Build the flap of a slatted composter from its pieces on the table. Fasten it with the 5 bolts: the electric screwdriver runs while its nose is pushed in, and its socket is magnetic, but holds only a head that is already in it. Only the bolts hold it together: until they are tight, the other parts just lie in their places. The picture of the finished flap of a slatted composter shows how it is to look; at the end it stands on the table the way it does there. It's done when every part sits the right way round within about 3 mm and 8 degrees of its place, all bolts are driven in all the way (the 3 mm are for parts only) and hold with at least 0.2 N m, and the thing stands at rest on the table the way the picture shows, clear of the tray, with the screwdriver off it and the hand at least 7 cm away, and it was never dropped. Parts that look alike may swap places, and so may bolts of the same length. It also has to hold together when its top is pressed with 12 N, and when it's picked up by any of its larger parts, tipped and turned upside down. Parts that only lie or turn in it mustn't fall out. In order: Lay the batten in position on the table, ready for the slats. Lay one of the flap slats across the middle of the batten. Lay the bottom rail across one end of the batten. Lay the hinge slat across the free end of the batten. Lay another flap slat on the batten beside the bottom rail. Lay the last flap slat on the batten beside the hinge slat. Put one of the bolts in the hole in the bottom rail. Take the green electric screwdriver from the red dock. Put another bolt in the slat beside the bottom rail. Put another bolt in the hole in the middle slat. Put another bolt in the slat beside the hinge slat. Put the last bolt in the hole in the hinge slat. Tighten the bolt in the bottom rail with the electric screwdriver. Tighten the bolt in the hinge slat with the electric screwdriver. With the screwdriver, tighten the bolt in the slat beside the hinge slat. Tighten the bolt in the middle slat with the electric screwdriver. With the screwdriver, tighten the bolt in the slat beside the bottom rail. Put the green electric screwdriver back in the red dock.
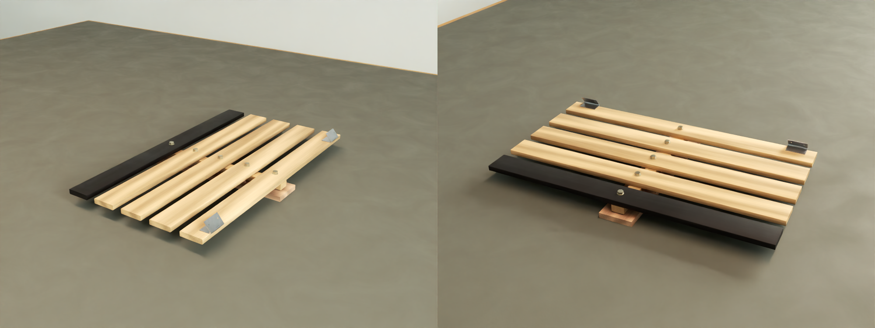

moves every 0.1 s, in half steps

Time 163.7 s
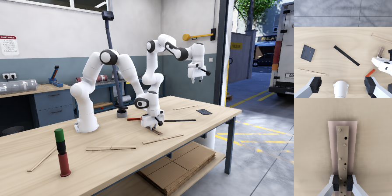C514 R509640560500600499416500445014e435501568 L597554585500600500424500435080e525479678

hold
hold
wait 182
R500500500502500501517
hold
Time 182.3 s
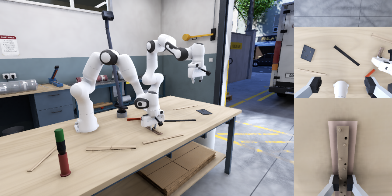C514 R509640559500600500416500445018e435502568 L597554585500600500424500435080e525479678

hold
hold
R500498500 L500500500500500500466
R500486500 L498512503500498500500
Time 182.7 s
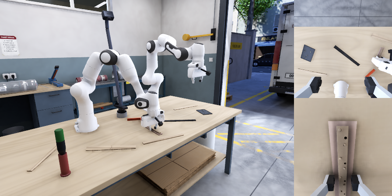C514 R508640559500600500416500445031e435502567 L597555585500600500424500435074e525479678

R503470499498500499516 L495528508500494500500
R511454493498486499500 L491554518500484500500
R521444485500468500500 L490576527500472500500
R535444470502452501500 L486598534500464500500
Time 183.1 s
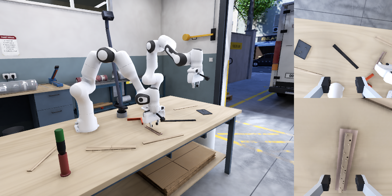C514 R511630557500600499426500433047e431498567 L596567589500600500434500425046e525478679

R548452461502438501500 L482606533500460500500
R557464453500430500500 L480608532500458500500
R561474451500430500500 L482606533500458500500
R562480449500430500500 L482606536498460499500
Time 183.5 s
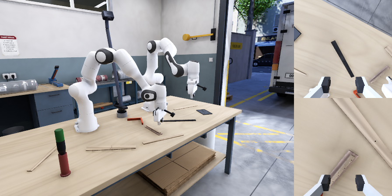C514 R523623548500600500467499406047e431499561 L592589596499600500460500409046e527479677

R560486448500430500500 L481606538498460499500
R562488449500430500500 L482608536500460500500
R563490452501432498500 L484608533500460500500
R560502453501436498500 L488606528500464500500
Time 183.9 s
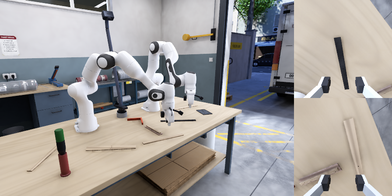C514 R536620537500600500517500402047e436506553 L588612603499600500488500401046e532482670

R556516452500444500500 L489600521500470500500
R538532465500464500500 L492580514500482500500
R521538482 L495558508
R507528497 L498532503
